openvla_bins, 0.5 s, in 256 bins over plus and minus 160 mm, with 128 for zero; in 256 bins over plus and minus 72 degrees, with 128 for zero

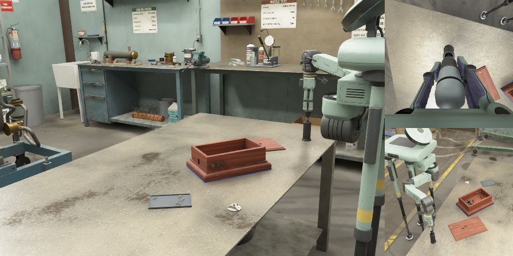R 593 -114 1880, 3 96 27, -38 26 -89, 35. Base. Camera 1359, -3 -96 -27

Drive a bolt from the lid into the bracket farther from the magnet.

123 74 111 128 126 128 0 128 128 128
